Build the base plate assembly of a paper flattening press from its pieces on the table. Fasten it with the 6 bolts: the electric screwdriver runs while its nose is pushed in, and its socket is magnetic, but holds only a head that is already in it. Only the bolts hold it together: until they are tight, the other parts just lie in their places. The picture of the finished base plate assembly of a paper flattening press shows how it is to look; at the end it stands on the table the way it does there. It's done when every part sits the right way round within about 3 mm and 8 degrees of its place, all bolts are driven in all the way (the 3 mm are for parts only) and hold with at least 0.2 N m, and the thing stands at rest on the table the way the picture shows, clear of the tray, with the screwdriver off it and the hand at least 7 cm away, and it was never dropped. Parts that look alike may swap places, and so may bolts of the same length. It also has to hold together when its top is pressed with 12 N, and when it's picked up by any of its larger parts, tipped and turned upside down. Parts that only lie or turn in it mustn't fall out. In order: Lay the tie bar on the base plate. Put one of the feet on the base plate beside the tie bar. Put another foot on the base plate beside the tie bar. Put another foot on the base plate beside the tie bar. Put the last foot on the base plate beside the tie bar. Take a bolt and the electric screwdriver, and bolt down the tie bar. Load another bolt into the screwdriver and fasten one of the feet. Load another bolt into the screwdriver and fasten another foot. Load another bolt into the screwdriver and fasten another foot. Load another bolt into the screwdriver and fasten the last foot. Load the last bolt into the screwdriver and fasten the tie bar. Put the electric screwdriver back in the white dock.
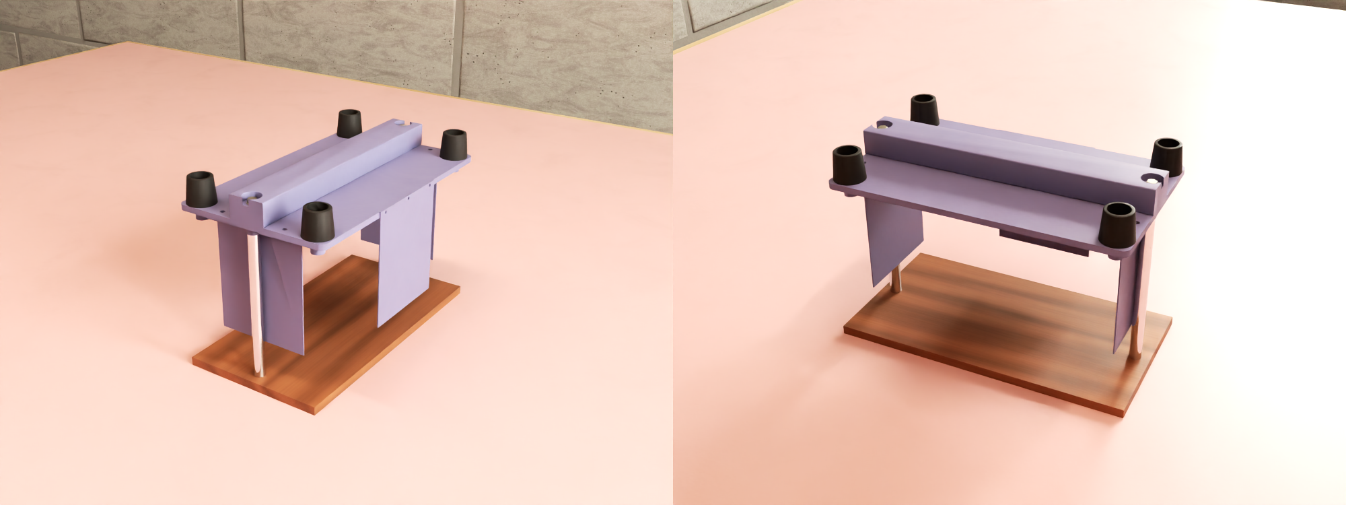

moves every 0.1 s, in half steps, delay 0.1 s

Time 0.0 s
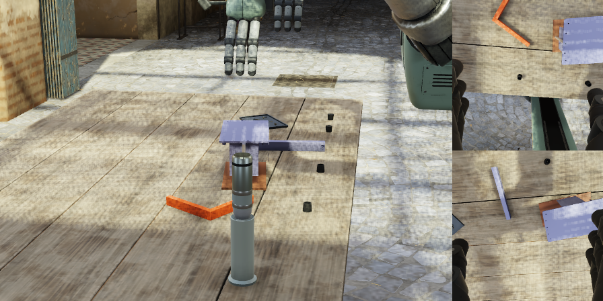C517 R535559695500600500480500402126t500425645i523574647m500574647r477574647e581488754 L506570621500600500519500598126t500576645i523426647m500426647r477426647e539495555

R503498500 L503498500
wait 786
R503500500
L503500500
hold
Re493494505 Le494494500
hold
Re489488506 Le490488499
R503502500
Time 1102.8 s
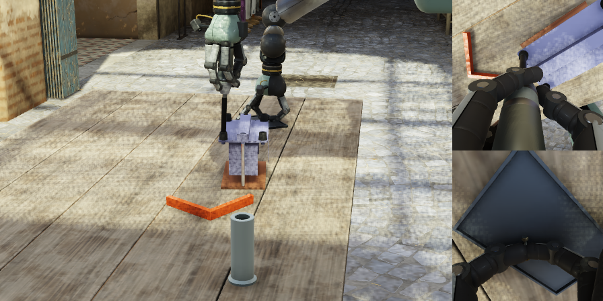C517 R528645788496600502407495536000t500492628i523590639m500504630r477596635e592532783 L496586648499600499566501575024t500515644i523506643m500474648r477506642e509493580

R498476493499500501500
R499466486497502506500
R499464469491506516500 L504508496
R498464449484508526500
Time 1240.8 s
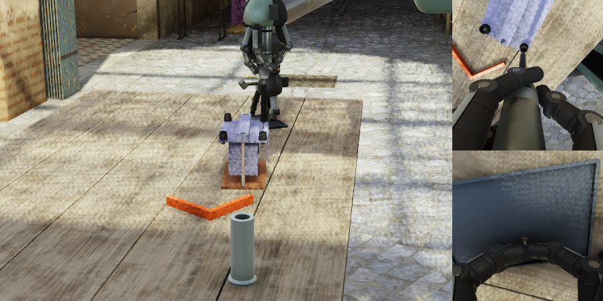C517 R528646793498600504470495595000t500491629i523587640m500504630r477587641e592535781 L517577644502600499594498533024t500515644i523506643m500474648r477506643e514475577

R504500496499500499500t500504498i500501500r500501500
R503500497r500500499
Rr500500499
Ri500499500
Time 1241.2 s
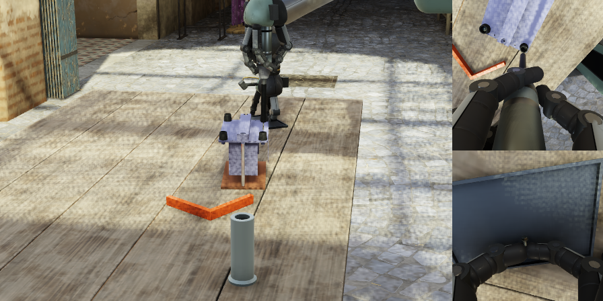C517 R528646792499600504470495595000t500491629i523589640m500505631r477588639e591536781 L517577644502600499594498533024t500515644i523506643m500474648r477506643e514475577

Ri500502499
Ri500501499
hold
Ri500501499 Li500501499
Ri500499500
Ri500498501
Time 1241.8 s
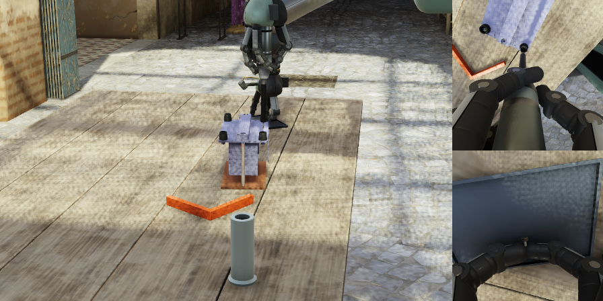C517 R528646792499600504470496595000t500491629i523590639m500505631r477588639e591536781 L517577644502600499594498533024t500515644i523506643m500474648r477506643e514475577

hold
hold
Li500501500m500527490
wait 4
L503498500
L500502503
L502504504
L500506503
L500506500
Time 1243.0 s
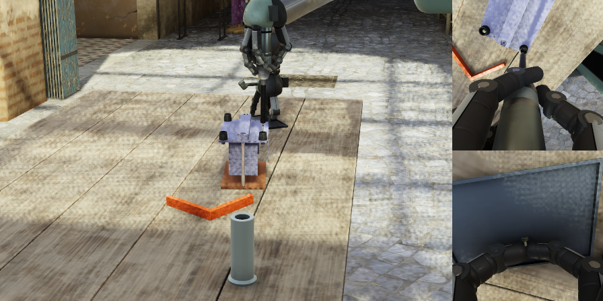C517 R528646792499600504470496595000t500491629i523590639m500505631r477588639e591536781 L517578645503600499594498533024t500515644i523506643m500474648r477506643e513475578

L501506499
L501504499
L501502499
L501500499
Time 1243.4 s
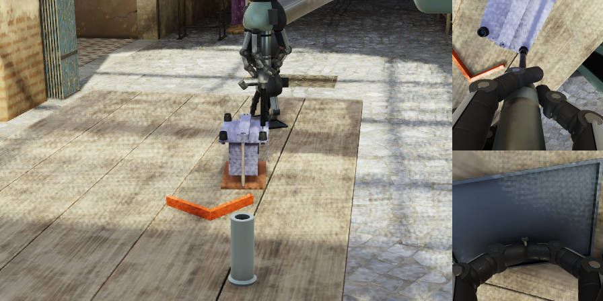C517 R528646792499600504470496595000t500491629i523590639m500505631r477588639e591536781 L517579645503600499594498533024t500515644i523506643m500474648r477506643e513476579

hold
hold
hold
hold
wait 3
